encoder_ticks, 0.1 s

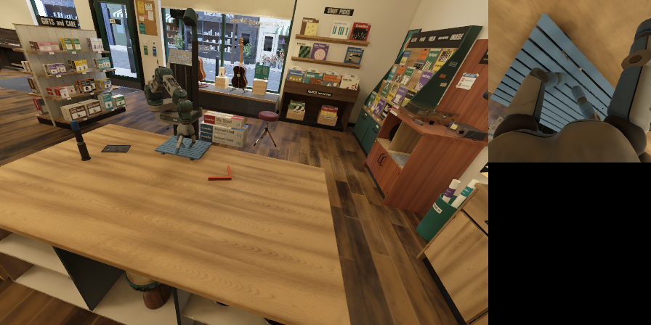R joints 12 -68 48 75 0 58 144, 495 360 67, 0 0 -100, 2 -100 0, 18, tips 0 -19 158, 124 0 138, 0 18 158, -124 0 138. Torso joints 551. Base. Camera 1580 959 695, -84 -16 -51, -24 96 10
2187,1279,2592,2896,2048,2705,3687,18,0,-19,158,124,0,138,0,18,158,-124,0,138,551,0,0,2048

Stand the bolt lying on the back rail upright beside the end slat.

2183,1282,2595,2892,2048,2706,3694,18,0,-19,158,124,0,138,0,19,158,-124,0,138,551,0,0,2048
